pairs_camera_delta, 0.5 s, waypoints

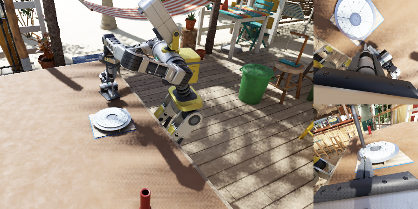R -275 -51 1489, 40 64 -66, -91 22 -34, 2. L -259 -167 1369, -3 83 55, -81 -35 47, 33. Base. Camera 873, 4 -83 -55

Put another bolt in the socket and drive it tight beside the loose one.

R: position x=+7 y=+8 z=-15 rotation rx=-1.8 ry=-0.6 rz=+0.3 grip=-1 | L: position x=+0 y=-1 z=-1 grip=-10 | base forward=+0 left=+0 turn_left=+0.0
